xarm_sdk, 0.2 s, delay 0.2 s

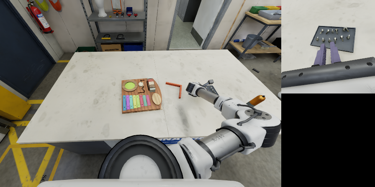R 751 -497 45, 36 -77 -53, -91 -42 0, 13. Base. Head 0 52. Camera 245 0 654, 62 0 -79, 0 -100 0
arm.set_servo_cartesian([751.0, -496.7, 45.5, 179.7, -58.2, -64.7])
arm.set_gripper_position(101)
base.move(0.0, 0.0, 0.0)
head.move(0.0, 52.0)

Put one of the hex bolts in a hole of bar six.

arm.set_servo_cartesian([754.0, -506.1, 39.2, 179.8, -58.1, -65.2])
base.move(0.0, -0.2, 0.0)
head.move(-0.1, 52.0)
